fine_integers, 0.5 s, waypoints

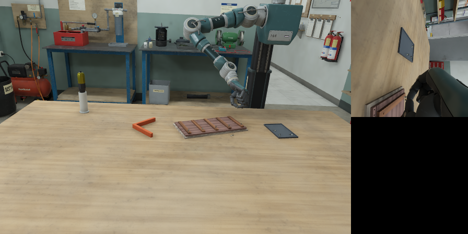R 449 -267 72, 58 -32 -75, 50 87 2, 0, tips 17 40 107, 19 52 108, 6 44 71, -10 40 63, -21 40 57. Base. Camera 1688 -604 527, -92 2 -38, 1 100 4
44929,-26695,7171,6362,23434,-2149,0,1718,3969,10662,1895,5244,10827,644,4353,7130,-971,4039,6312,-2118,3962,5743,0,0,0

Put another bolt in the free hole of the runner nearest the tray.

45733,-29589,4163,3801,20265,-2257,58,1718,4061,10638,1898,5102,10738,640,4366,7156,-974,4037,6316,-2110,3962,5754,-3,-12,0
